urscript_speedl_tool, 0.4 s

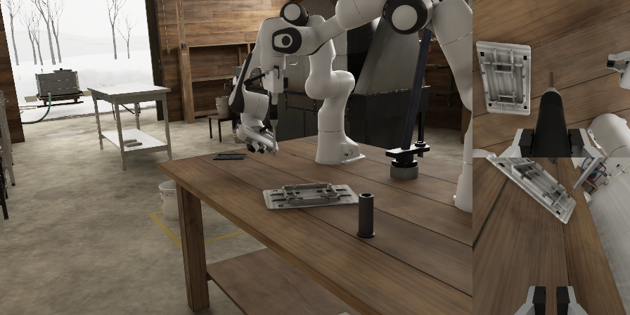R 73 423 1811, 13 44 -89, -76 -53 -37, 10. L 121 203 1646, -4 100 -1, -12 1 99, 32. Camera 523, -2 24 97, 100 6 0

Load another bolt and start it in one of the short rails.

speedl(in_tool([-0.127, -0.025, -0.180, 0.58, -0.42, -1.35]), a=5) # right
rq_move(223) # right
speedl(in_tool([0.004, -0.206, 0.057, 0.00, 0.00, 0.00]), a=5) # left
rq_move(254) # left
